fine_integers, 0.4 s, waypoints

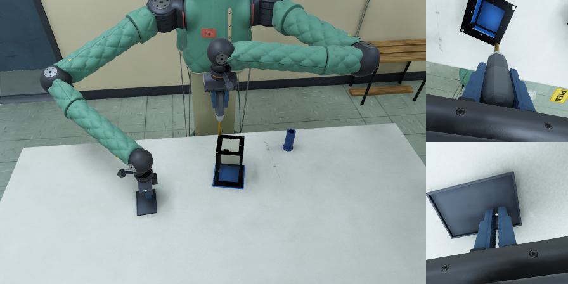R 742 -339 16, -1 0 -100, -100 -9 1, 6. L 606 -41 351, 1 0 -100, 0 -100 0, 32. Base. Camera 1534 -140 1114, -69 5 -72, 8 100 -1
74152,-33862,1560,23149,-21153,-35,605,60600,-4088,35084,31380,-25,199,3215,0,0,0

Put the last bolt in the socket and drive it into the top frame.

74264,-35013,1648,23163,-21188,1,465,60573,-4080,34559,31394,-35,146,1781,-3,-1,2
